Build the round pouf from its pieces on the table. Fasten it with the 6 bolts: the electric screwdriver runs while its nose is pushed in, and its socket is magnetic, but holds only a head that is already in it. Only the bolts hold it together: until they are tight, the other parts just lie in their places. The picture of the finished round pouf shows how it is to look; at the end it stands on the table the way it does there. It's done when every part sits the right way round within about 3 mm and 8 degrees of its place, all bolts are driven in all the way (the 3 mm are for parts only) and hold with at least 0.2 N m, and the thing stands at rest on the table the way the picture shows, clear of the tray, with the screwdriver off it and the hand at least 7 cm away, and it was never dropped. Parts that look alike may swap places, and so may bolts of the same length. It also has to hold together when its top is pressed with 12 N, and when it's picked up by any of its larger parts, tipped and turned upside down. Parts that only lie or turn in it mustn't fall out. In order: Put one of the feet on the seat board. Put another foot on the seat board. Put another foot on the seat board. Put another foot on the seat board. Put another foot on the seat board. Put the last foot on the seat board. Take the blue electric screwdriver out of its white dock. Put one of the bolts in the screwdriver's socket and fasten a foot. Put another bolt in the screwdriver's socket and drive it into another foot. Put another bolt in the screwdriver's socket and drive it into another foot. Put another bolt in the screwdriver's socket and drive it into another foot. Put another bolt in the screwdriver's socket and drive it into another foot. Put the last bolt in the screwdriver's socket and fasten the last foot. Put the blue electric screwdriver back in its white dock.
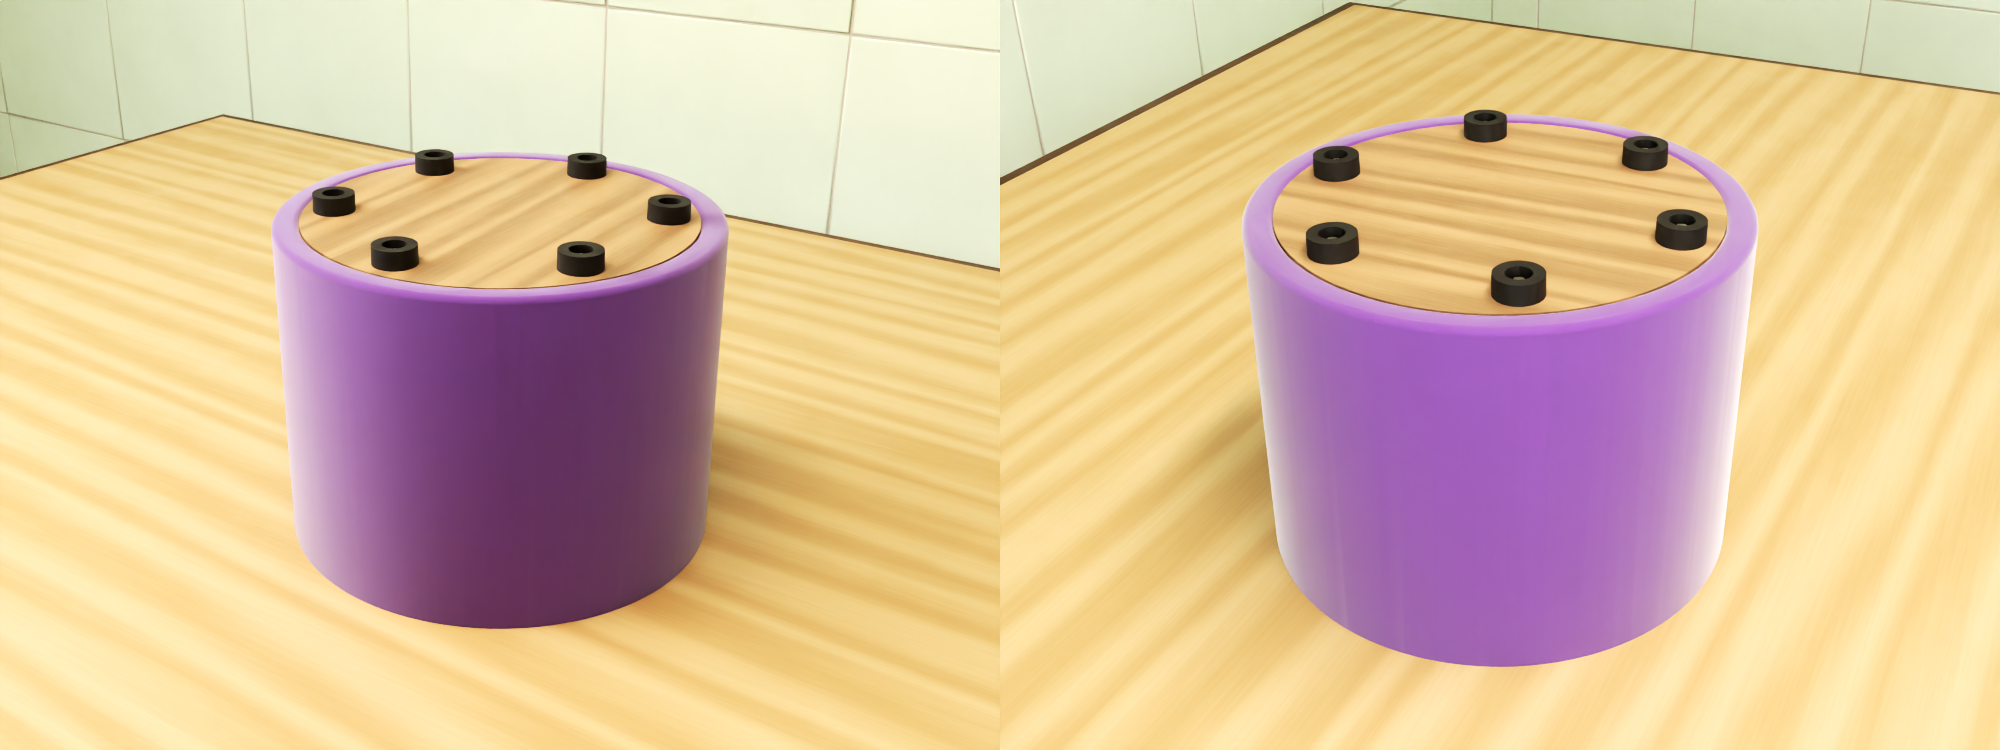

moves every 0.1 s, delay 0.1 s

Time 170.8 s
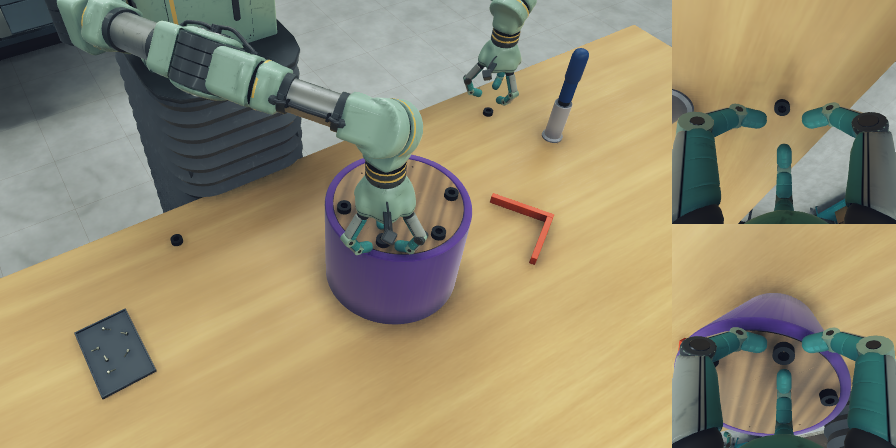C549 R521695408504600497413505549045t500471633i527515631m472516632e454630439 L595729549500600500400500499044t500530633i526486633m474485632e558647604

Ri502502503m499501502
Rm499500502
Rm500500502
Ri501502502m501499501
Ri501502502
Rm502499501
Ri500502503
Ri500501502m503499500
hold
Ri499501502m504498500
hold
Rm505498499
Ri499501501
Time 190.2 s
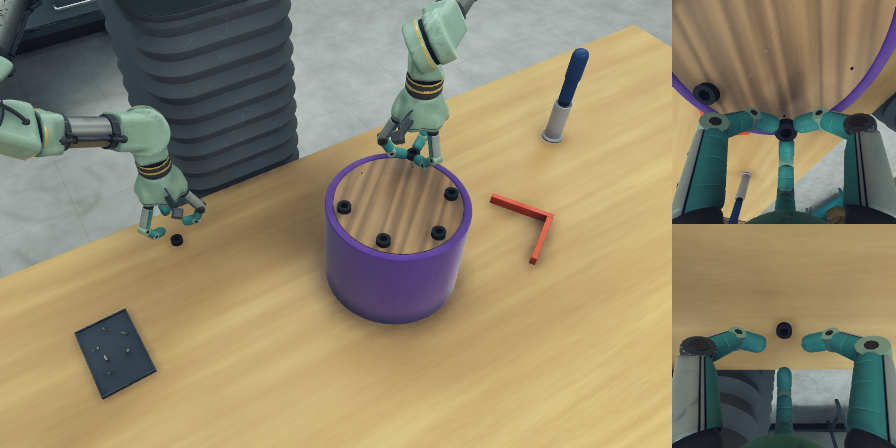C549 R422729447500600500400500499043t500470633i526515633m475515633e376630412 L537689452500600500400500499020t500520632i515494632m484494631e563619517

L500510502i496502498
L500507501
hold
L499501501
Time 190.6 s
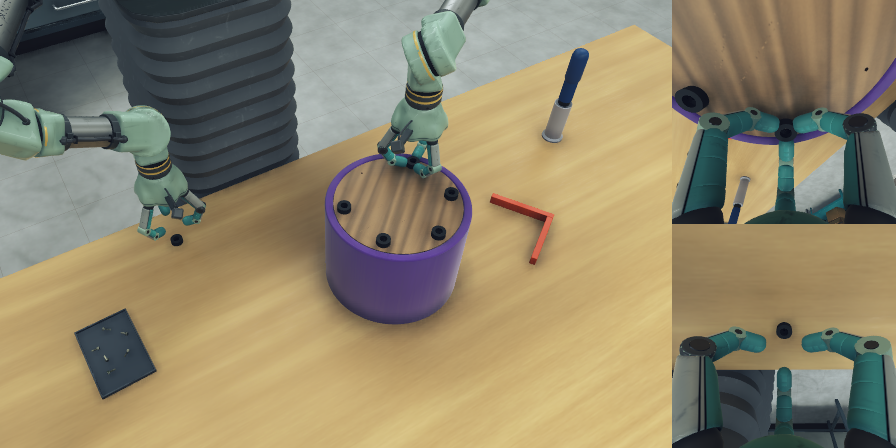C549 R422729447500600500400500499043t500470633i526515633m475515633e376630412 L537695452500600500400500499020t500520632i515494632m484494631e562622517

L499500501
hold
hold
hold
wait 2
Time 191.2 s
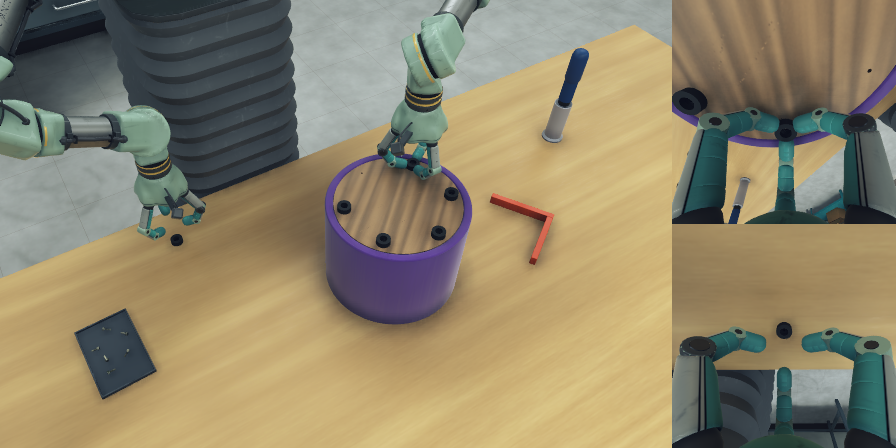C549 R422729447500600500400500499043t500470633i526515633m475515633e376630412 L537696452500600500400500499020t500520632i515494632m484494631e562622517

Lt500497499m503502498
Lt500499499i498501499m502501499
Lt500501500i501500500m499500500
Lt500502500i502499500m498499500
Lt500503500i503498500m497498500
Lt500504500i504498500m496498500
Lt500507501i509494501m492494501
Li508494501m492493501
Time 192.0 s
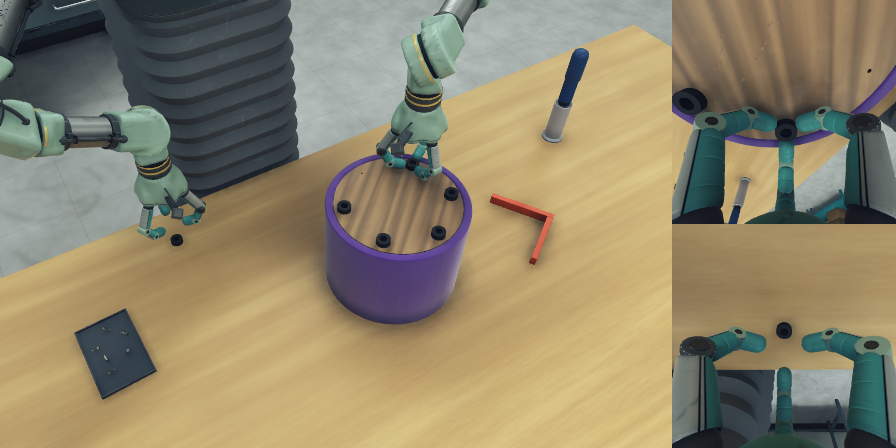C549 R422729447500600500400500499043t500470633i526515633m475515633e376630412 L537696452500600500400500499026t500523632i518492632m481492631e562622517

Lt500504501i507493500m493492501
Li504495500m495494501
Lt500504502i500498500m500498501
Lt500501501i495502499m505503499
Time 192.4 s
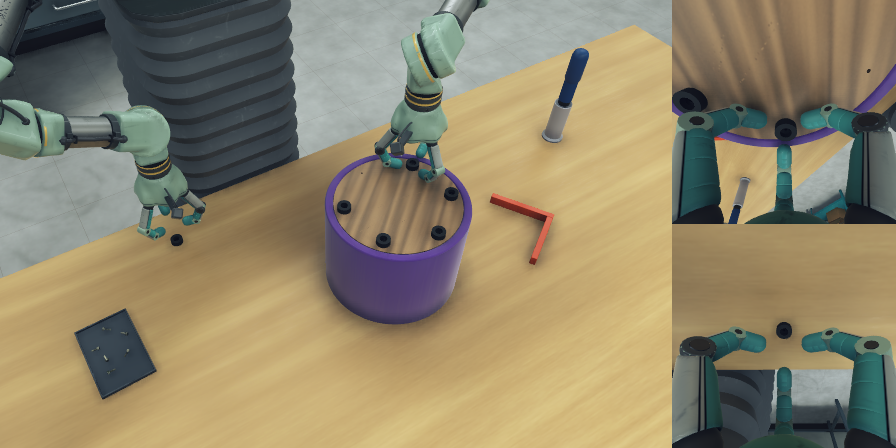C549 R422729447500600500400500499043t500470633i526515633m475515633e376630412 L537695452500600500400500499044t500529632i526485632m474485632e562622517

Lt500498498i493504498m507504498
Lt500498499i496503499m505503499
Lt500499500i503499501m497499501
Lt500501501m496498502
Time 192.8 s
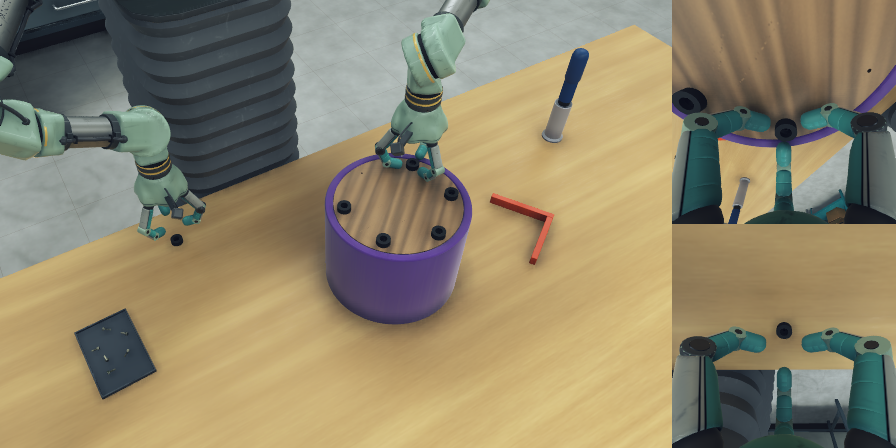C549 R422729447500600500400500499043t500470633i526515633m475515633e376630412 L537696452500600500400500499035t500528632i521488631m479488631e562622517

hold
Lm497498502
Lt500501501
Lm497498502
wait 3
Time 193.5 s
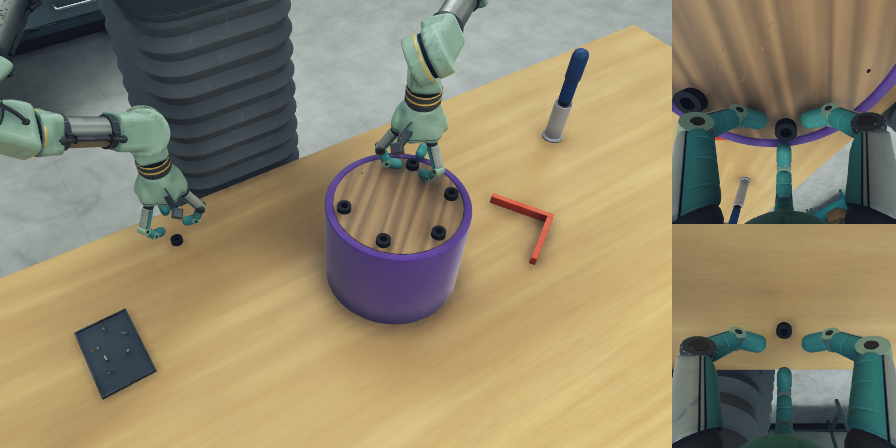C549 R422729447500600500400500499043t500470633i526515633m475515633e376630412 L537695452500600500400500499042t500529633i525486632m475486632e562622517

Lm497498502
hold
hold
Lm496498502
L500500502
Lt500500499
hold
hold
hold
hold
hold
hold
hold
hold
hold
hold
Lt500500501m497498503
hold
hold
hold
hold
hold
Lm496498502
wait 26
Lm497498502
hold
hold
hold
hold
hold
hold
hold
hold
hold
hold
hold
hold
hold
hold
R499501501 L500499501
R499504502 L500496501
R499510502 L500491502
R500517501e498517506 L500483502
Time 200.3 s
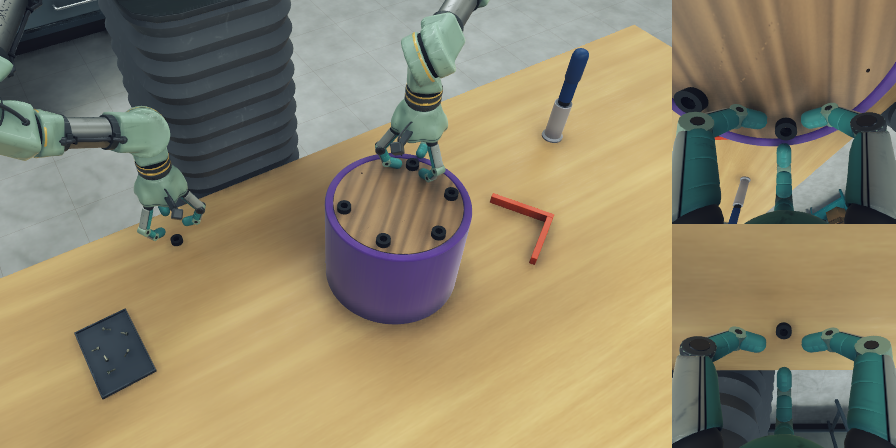C549 R422729447500600500400500499043t500470633i526515633m475515633e376631412 L537695452500600500400500499043t500529633i525486632m474485633e562622517

R500522500 L502476505m501501499
R499523500 L507472511m502501498
R499520501 L513472519
R500516502 L520476528m502501499
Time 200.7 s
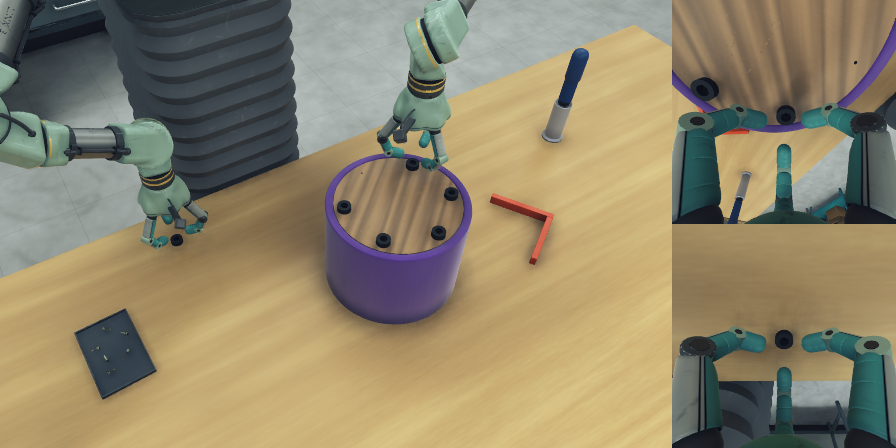C549 R422737447500600500400500499043t500470633i526515633m475515633e375637414 L538688454500600500400500499043t500529633i525486632m473485633e564618519

R500512502 L525480535
R500509502 L528483541
R500506501 L530484544
R500503501 L532484546
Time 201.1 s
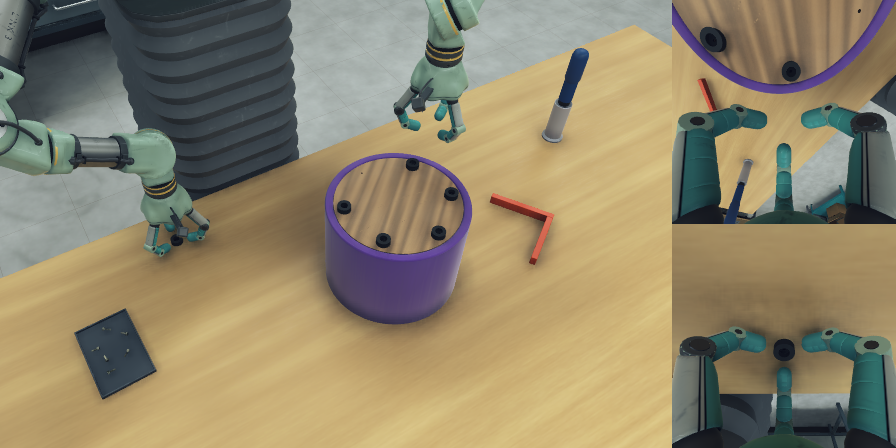C549 R422742447500600500400500499043t500470633i526515633m475515633e376641416 L546681465500600500400500499042t500529633i525486632m475485633e569612531

L532484545
Rm499500500 L532484543
R499500500t500508500i494497500m506496500 L530486541
Rt500513500i490494500m510493500 L525487537
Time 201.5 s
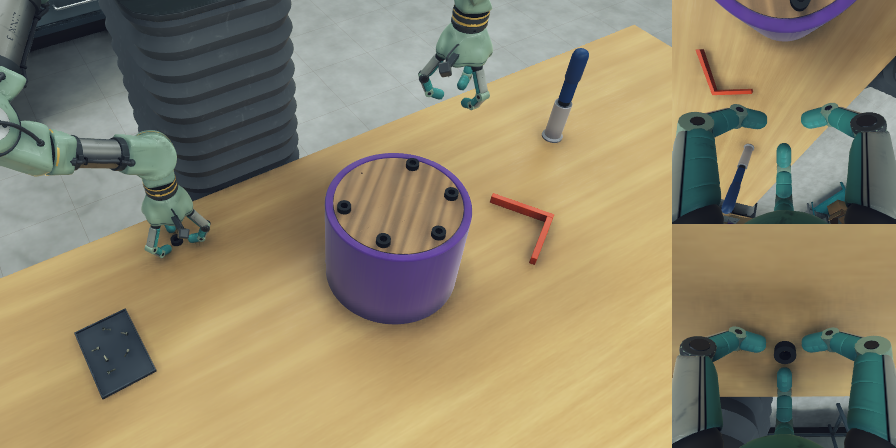C549 R422743447500600500400500499043t500470633i526515633m475515633e376641416 L558676480500600500400500499042t500529633i525486632m475485633e572608549

Rt500512500i490494500m510494500 L519490532
Rt500509500i490494500m509494500 L512492523
Rt500503500i498499500m504498500 L507494515
Rt500496499i498499499m501499499 L503496508
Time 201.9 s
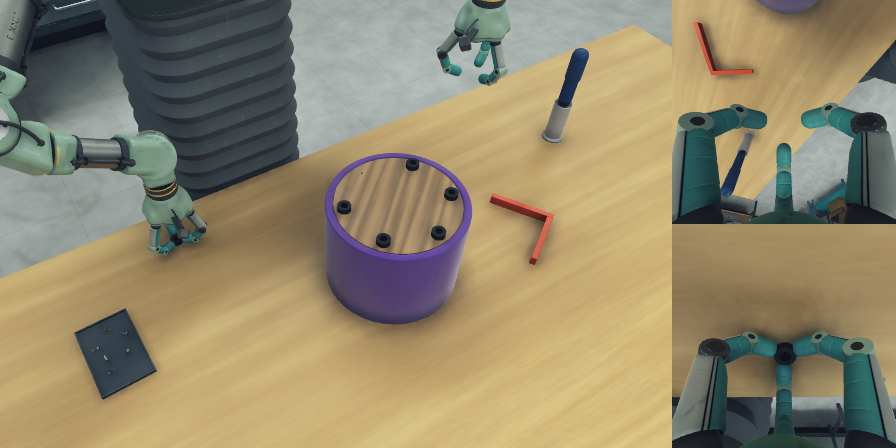C549 R422743447500600500400500499020t500483633i517510633m484509633e376641416 L566672492500600500400500499042t500529633i525486632m475485633e572606562

Rt500498497i495497496m504498496
Rt500501497i493496495m506497495
Ri494497497m505498497
hold
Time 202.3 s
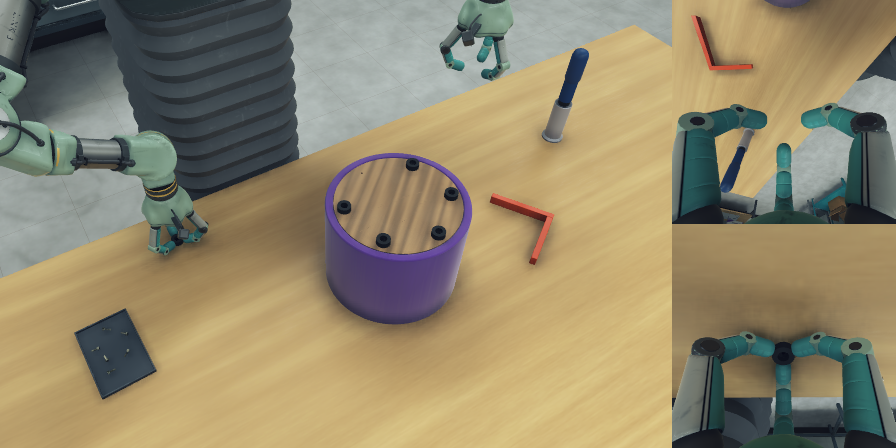C549 R422743447500600500400500499020t500480631i516508632m485508631e376641416 L567672494500600500400500499042t500529633i525486632m475485633e572606564

Ri496498498
hold
Ri496497497
Rm504498498
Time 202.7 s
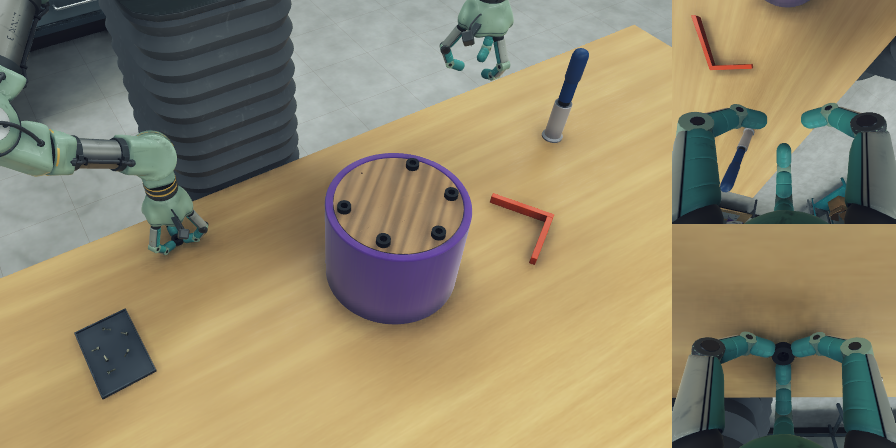C549 R422743447500600500400500499020t500481631i516508632m485508631e376641416 L567672494500600500400500499042t500529633i525486632m475485633e572606564

hold
R499495501
R500490501
R502482501
